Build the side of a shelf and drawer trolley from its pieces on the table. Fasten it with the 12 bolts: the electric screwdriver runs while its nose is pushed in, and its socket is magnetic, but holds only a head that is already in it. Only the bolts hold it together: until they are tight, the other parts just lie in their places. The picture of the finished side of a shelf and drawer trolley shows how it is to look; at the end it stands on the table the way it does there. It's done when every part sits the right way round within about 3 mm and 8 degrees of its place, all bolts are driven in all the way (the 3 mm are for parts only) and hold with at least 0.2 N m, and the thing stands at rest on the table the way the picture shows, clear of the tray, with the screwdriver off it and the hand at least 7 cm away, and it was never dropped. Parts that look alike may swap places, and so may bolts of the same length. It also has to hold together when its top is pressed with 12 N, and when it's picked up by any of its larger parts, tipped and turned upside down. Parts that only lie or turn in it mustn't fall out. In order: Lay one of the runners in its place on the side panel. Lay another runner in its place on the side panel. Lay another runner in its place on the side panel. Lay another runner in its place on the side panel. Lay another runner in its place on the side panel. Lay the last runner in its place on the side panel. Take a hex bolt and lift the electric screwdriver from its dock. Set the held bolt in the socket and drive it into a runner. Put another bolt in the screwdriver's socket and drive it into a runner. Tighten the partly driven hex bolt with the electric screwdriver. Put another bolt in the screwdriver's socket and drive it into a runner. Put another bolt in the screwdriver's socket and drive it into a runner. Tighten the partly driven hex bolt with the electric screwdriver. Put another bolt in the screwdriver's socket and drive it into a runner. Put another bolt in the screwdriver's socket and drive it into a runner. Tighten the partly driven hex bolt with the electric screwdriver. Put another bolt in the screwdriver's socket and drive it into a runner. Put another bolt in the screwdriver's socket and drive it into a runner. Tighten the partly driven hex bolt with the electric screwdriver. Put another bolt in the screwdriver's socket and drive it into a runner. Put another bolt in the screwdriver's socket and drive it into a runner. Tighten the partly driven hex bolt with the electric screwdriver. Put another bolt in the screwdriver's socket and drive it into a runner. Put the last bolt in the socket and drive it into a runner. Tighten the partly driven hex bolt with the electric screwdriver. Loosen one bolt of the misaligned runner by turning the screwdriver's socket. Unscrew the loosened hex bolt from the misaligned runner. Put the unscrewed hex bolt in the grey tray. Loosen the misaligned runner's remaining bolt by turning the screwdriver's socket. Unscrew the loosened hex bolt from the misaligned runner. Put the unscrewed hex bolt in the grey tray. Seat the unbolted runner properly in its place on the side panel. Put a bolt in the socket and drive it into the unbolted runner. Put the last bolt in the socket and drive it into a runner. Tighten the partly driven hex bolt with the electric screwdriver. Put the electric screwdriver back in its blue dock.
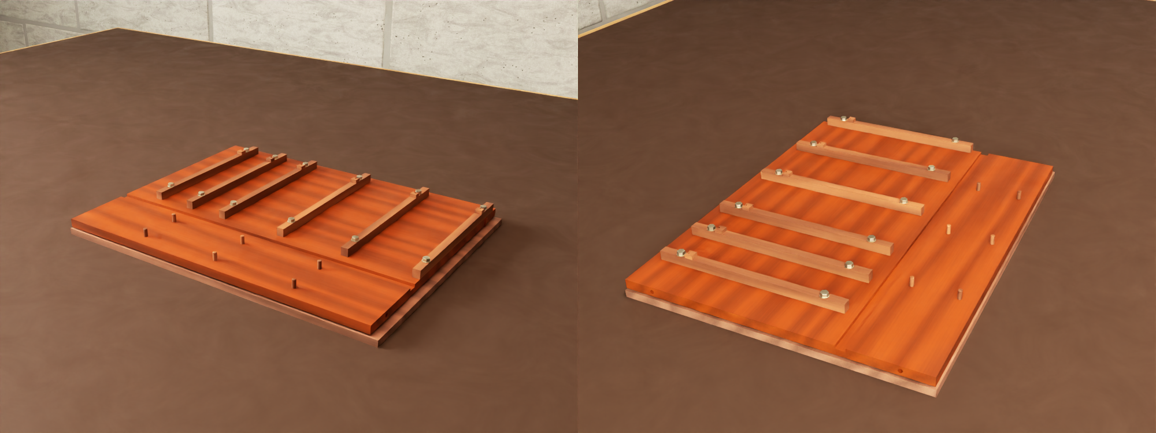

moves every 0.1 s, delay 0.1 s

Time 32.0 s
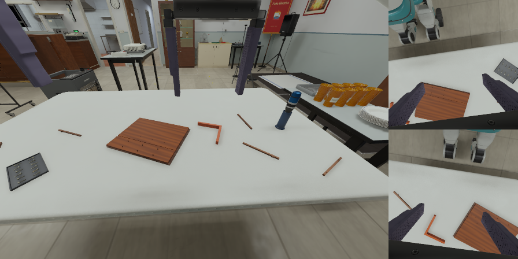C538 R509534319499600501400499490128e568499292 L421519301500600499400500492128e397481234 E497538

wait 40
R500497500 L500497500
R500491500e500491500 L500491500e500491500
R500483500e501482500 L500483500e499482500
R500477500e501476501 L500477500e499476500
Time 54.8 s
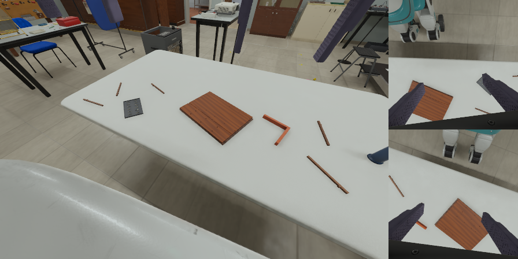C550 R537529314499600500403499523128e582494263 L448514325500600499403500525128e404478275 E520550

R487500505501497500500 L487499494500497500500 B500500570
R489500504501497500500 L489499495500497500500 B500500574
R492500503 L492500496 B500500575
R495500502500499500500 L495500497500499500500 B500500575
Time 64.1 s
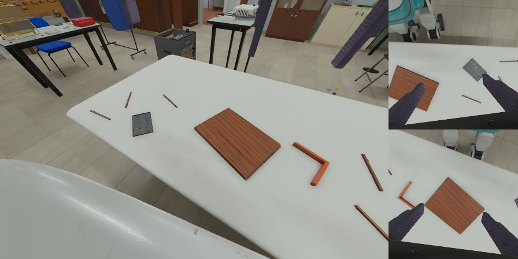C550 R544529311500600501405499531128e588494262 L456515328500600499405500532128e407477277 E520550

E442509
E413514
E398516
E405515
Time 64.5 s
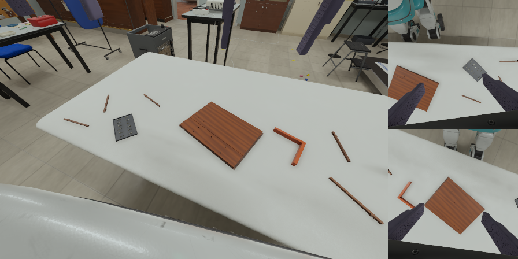C552 R527529318499600501401499511128e579494279 L437514318500600499401500513128e400477258 E508552

E432511
hold
hold
hold
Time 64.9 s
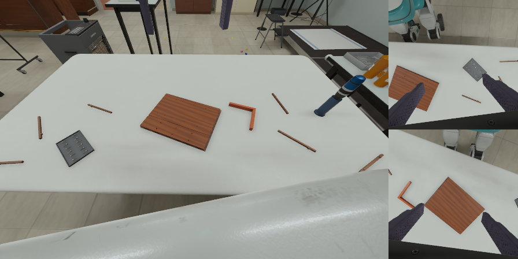C555 R496528322499600501403499477128e559493303 L412513292500600499402500479128e397476223 E489555

hold
hold
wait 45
L496501499500499500500
L490502496501497500500
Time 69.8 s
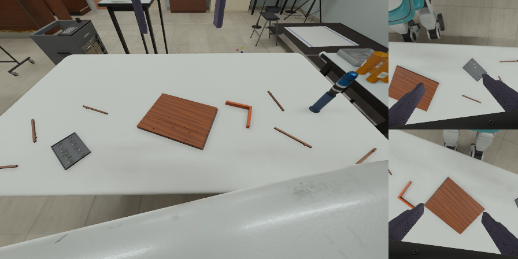C555 R495528322499600501403499476128e558493304 L411513290500600499403500477128e397476221 E488555

L482503493502495500500
L474506489503494499500e488508481
L468510486503492499500
L464514483503491498500
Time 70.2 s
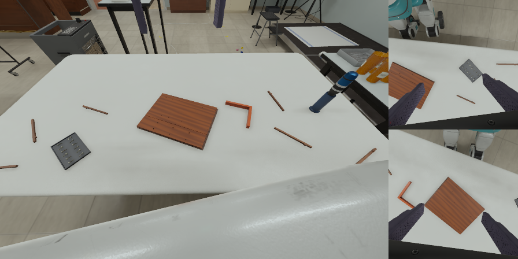C555 R495528322499600501403499476128e558493304 L403515287501600502404501471128e393478216 E488555

L462520481503490497500e479522472
L462527480502491497500
L464534480502493496500e478532472
L467541482502495496500
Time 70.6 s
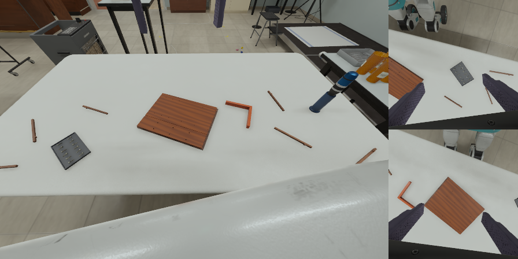C555 R495528322499600501403499476128e558493304 L387524278505600507410507458128e384488204 E488555

L472548486502499496500e478544479
L479554493502504496500
L486558499502508497500e482550493
L494560506502513499500
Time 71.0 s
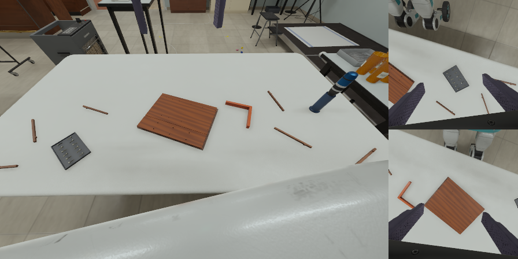C555 R495528322499600501403499476128e558493304 L374545272512599512411516457128e374509194 E488555

L504558513503518500500e487550509
L513555520503521501500e490549516
L520550525504523502500e493545523
L527545528505525503500e496541526
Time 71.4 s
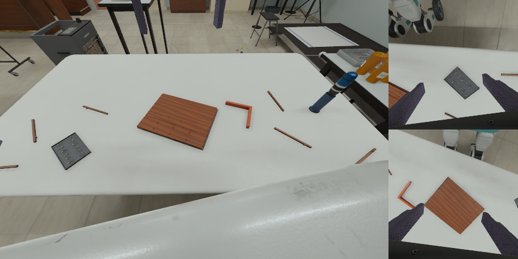C555 R495528322499600501403499476128e558493304 L376571278516598513403518482128e368532197 E488555

L532535531506525504500e499534529
L535527531507524505500e501528531
L535521528506523505500e503522530
L533515525506520505500
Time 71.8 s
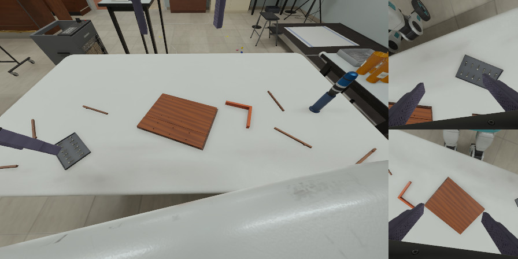C555 R495528322499600501403499476128e558493304 L389587292515598515403512521128e367548210 E488555

L529510521506517504500e504512523
L524507517505514503500
L518503513504511502500e503504513
L511502507503507502500
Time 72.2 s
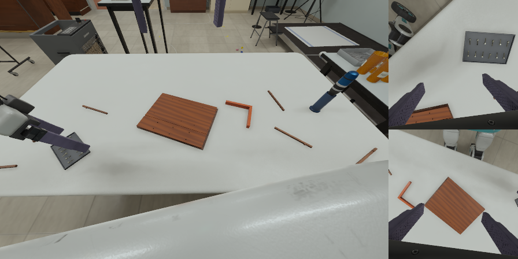C555 R495527322499600501403499476128e557492304 L403592302513597518412503548128e368554222 E488555

L504501502
L501501500
hold
hold
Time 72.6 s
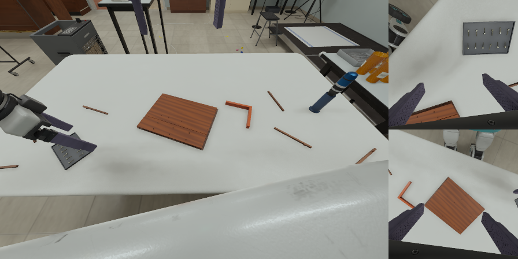C555 R495528322499600501403499476128e558493304 L406593304512597520415500553128e369555224 E488555

hold
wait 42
L500500501500501500496
L499501504500503501500
L497502508500505504488
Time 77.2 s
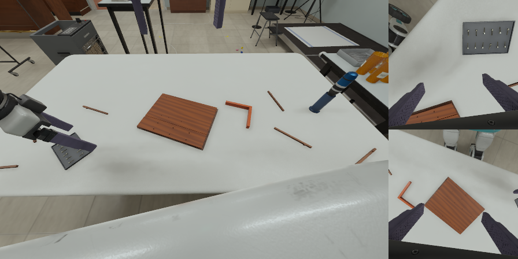C555 R495528322499600501403499476128e558493304 L405593304512597520416500554128e369555224 E488555

L494504514501509506500
L492506519501512508491
L491507521500513509500
L490507523500514509490
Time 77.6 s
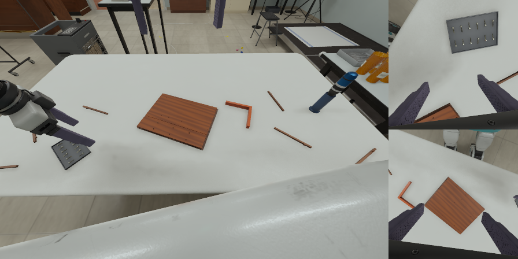C555 R495528322499600501403499476128e558493304 L403596311506598519425492566107e371557230 E488555

L490507523500515510500
L491507522500515510491
L492506523500515510500
L491506524499515510490
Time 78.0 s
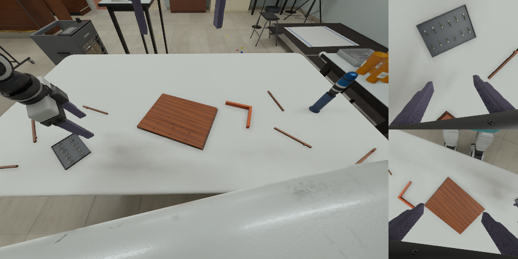C555 R495528322499600501403499476128e558493304 L399599321496598517445483582088e374559240 E488555

L491506523499515510500
L491507523499515510491
L491507523498514509500
L491506523497514509490
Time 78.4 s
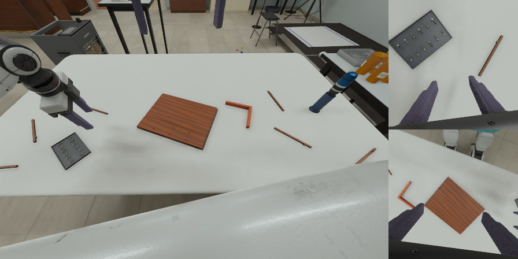C555 R495528322499600501403499476128e558493304 L395602331485598516468480593069e379558249 E488555

L491507523497515510500
L490507523497515510491
L490507522497514509500
L491506522496514509490
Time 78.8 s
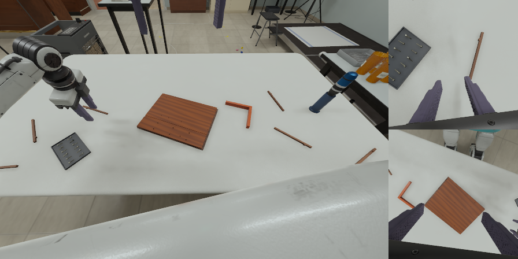C555 R495528322499600501403499476128e558493304 L391605341475596515493483598050e384557258 E488555

L491506522495515509500
L491506523495515509491
L491506524495514509500
L491508523495513508495
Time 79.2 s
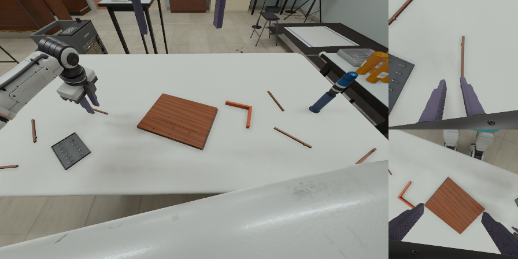C555 R495528322499600501403499476128e558493304 L387608350466593513517492598031e391555267 E488555

L493514517496510507500
L495519511498507505500
L497519506499504503500
L498516502
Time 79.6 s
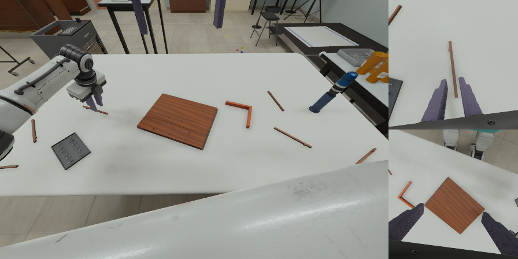C555 R495528322499600501403499476128e558493304 L384615357459591512530501595026e399554274 E488555

L500509501
hold
hold
hold
hold
